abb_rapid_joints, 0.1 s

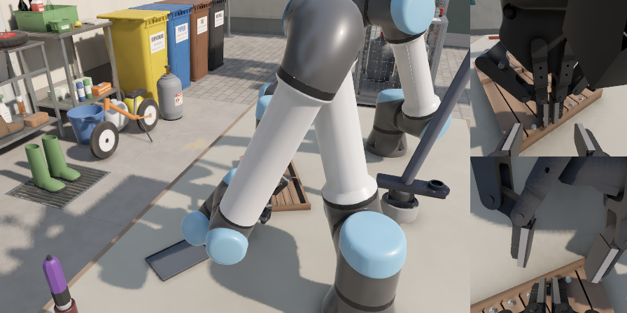R joints 49 28 101 131 90 -43, 359 130 812, 2 2 -100, 100 3 2, 5. L joints -19 15 141 102 36 30, 370 179 811, -18 -92 -34, -98 20 0, 54. Camera 72 1046 1454, 34 -82 -47, -93 -38 -2
T_ROB_R: MoveAbsJ [49.1,28.3,101.1,131.1,89.9,-42.7], vmax, fine, tool0;
T_ROB_R: g_MoveTo 4.7;
T_ROB_L: MoveAbsJ [-19.2,15.5,141.0,102.1,36.0,29.9], vmax, fine, tool0;
T_ROB_L: g_MoveTo 53.8;

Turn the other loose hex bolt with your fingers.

T_ROB_R: MoveAbsJ [49.0,29.8,102.1,132.6,89.9,-42.9], vmax, fine, tool0;
T_ROB_R: g_MoveTo 0.0;
